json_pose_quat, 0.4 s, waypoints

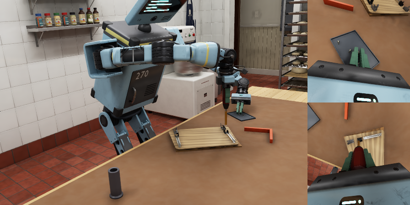R 541 64 948, 0 1 -100, 69 -72 -1, 30. L 469 367 783, 26 -78 -57, -95 -31 0, 6. Base. Camera 1174 -1157 1352, -64 71 -29, 75 65 -6
{"right": {"position": [0.541, 0.064, 0.948], "rotation": [0.005, -0.927, -0.374, -0.004], "gripper": 0.030}, "left": {"position": [0.469, 0.367, 0.783], "rotation": [0.271, 0.716, -0.521, 0.377], "gripper": 0.006}, "base": [0.000, 0.000, 0.000]}

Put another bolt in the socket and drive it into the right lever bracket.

{"right": {"position": [0.542, 0.064, 0.949], "gripper": 0.000}, "left": {"position": [0.468, 0.367, 0.781], "rotation": [0.271, 0.716, -0.525, 0.372], "gripper": 0.021}}
